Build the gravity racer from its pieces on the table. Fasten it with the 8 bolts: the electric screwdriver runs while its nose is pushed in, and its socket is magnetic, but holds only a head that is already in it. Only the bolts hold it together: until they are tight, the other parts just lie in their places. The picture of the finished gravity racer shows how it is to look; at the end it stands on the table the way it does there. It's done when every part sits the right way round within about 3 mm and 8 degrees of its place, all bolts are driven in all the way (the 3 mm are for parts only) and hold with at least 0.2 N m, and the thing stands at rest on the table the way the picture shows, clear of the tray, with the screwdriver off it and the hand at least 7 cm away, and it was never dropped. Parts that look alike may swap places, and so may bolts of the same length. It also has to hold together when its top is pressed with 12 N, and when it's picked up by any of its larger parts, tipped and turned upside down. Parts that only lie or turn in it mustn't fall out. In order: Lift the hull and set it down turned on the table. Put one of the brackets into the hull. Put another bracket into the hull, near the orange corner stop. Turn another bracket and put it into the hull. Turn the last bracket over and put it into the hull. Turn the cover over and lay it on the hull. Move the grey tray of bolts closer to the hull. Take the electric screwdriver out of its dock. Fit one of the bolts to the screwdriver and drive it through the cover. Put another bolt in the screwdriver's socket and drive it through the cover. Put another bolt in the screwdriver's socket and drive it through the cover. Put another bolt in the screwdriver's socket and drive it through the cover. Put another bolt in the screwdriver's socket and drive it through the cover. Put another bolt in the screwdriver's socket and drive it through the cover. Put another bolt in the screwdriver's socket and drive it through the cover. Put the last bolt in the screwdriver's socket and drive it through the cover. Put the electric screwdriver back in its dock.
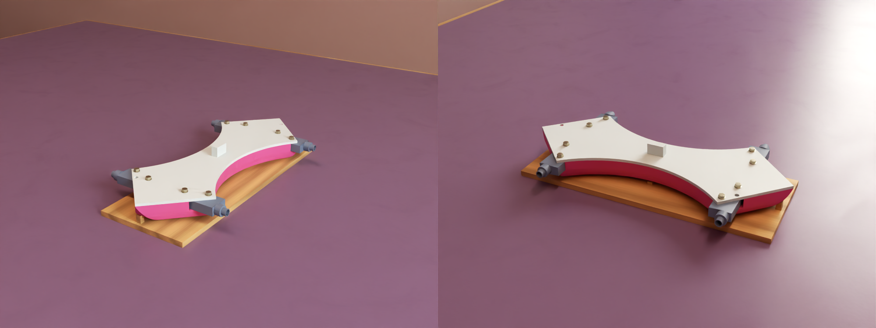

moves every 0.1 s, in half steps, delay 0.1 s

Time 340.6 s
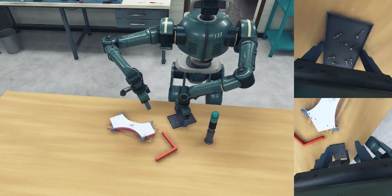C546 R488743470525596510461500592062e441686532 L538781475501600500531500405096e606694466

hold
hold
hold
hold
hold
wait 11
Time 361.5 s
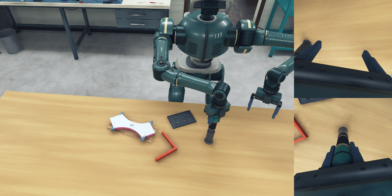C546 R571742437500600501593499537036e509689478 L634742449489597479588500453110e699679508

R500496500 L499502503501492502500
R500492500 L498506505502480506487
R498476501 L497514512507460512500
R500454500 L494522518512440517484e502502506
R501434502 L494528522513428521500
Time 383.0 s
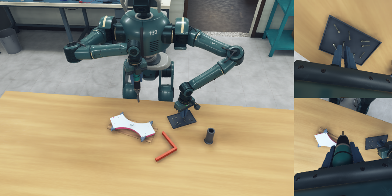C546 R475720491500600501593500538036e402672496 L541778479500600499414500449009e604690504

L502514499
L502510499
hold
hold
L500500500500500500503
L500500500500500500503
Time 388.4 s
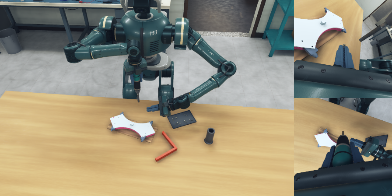C546 R475720491500600501593500538036e402673496 L487764482407535512498463593002e599721510

L456504540455510538500
L465502530468506527500
L478498516484504513500
L487496505493502505500
Le499498492
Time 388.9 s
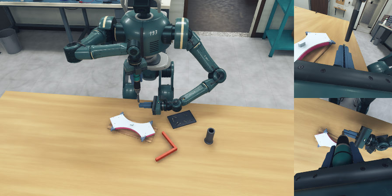C546 R475720491500600501593500538036e402673496 L477765491401509514514499599002e592738520

hold
hold
hold
L500498500
hold
hold
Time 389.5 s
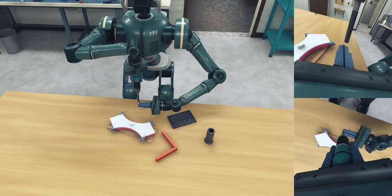C546 R475720491500600501593500538036e402673496 L476764491401509514514500599002e592738519

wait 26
R502500499
R500502496
R500506496
R499508498
R500508500
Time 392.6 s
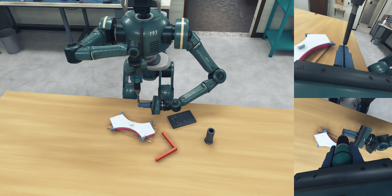C546 R475721490500600501593500538036e402673496 L476764491401509514514500599002e592738519

R499508498
R499510498
R499512498
R500512500
hold
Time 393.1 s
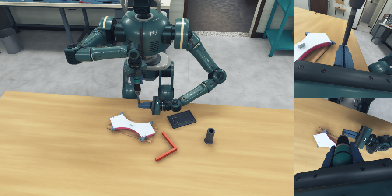C546 R475723490500600501593500538036e402675496 L476765491401510514514500599002e592738519

hold
R500506500
hold
hold
R500502500 L501496502
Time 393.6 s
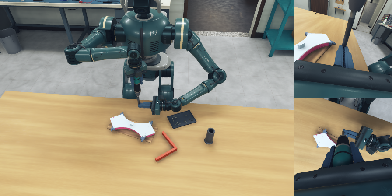C546 R475723490500600501593500538036e402675496 L476765491401510514514500599002e592738519

R500498500
R500494500
R499492498
R499492498
hold
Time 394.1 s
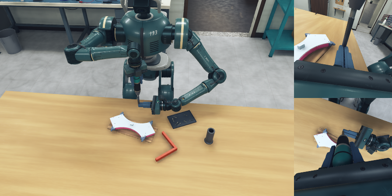C546 R475722490500600502593499538036e402674496 L476764491401509514514500599001e592738519

hold
hold
hold
hold
hold
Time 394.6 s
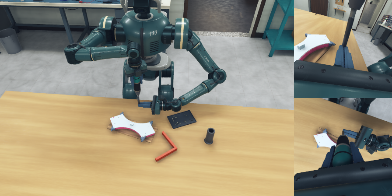C546 R475722490500600502593499538036e402674496 L476764491401508514514500599001e592738519

hold
hold
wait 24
L500504500500502500514
L500504500500502500506
L500502500500500500508
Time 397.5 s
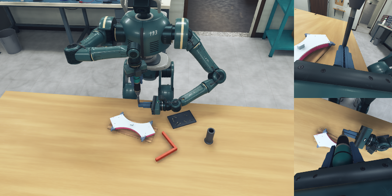C546 R475722490500600502593499538036e402674496 L476765491401508515515500599006e592738519

hold
hold
R501498502
L502500499
L506500499
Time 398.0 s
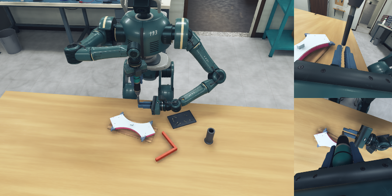C546 R475722490500600501593500538036e402674496 L476765491401508515515500599009e592738519

R501496497 L513498499
R503498486 L517498499
R507500471 L517498499
R511504445 L513498490500498496500
R516504419 L510498478500496489503
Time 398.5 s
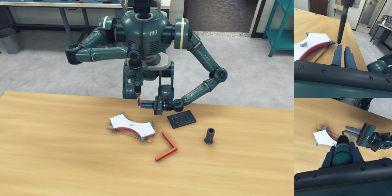C546 R476722485500600501593500538036e403675495 L480764490401509514514500599009e594737520

R518504403 L514496457500494480503
R519504403 L521496437500490474496
R520504404 L525498422499488468500
R521504406 L526500413501486462500
R522504413 L528502408501482461503
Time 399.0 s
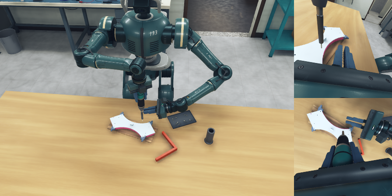C546 R481724459500600502593500538036e414677492 L485764474405531506506498600006e597727512

R518506429 L529508409499482461504
R511512454 L529514416498484464500
R507518475 L527518421499486468500
R502516490 L518524445501490478500e480474469
R501510497 L511530469501494487500
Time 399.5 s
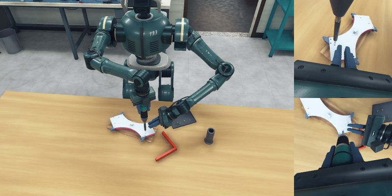C546 R485728446500600501593499538036e426679490 L492767451420560493491499600009e593712498

R500504500 L503526488499496494500
R501500502 L503518497
hold
hold
L498500501
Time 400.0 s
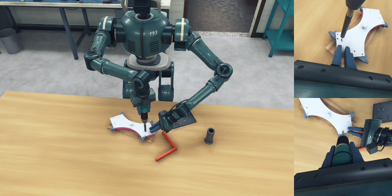C546 R485730445500600501593500538036e426680490 L493772449423563491488499599009e591711496

hold
hold
hold
hold
hold
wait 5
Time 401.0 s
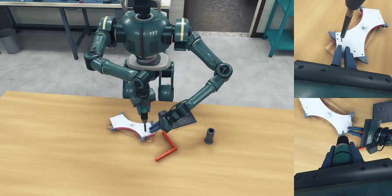C546 R485730445500600501593500538036e426680490 L493772449423563491488499599009e591712496

hold
hold
hold
hold
hold
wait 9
